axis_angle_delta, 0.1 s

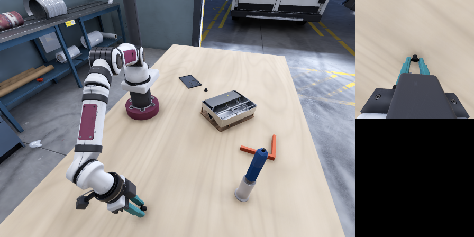R 222 -470 28, 29 16 -94, 50 -87 1, 23. Camera 400 -648 591, -23 71 -66, 95 30 0

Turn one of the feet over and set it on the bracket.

position: 0.0 -0.1 0.8; rotation: 0.76 -0.44 0.48 0.1; gripper: 1.7
